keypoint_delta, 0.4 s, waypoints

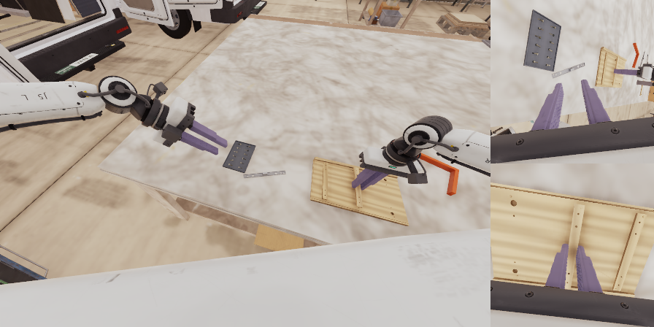R 404 521 267, -1 100 1, -96 -1 29, 15. L -81 382 325, 70 71 7, 70 -71 7, 34. Base. Camera 553, 0 82 57, 100 0 0

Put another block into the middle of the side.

R501504500483500505513500495 L500500501500500500500500500 B500500500
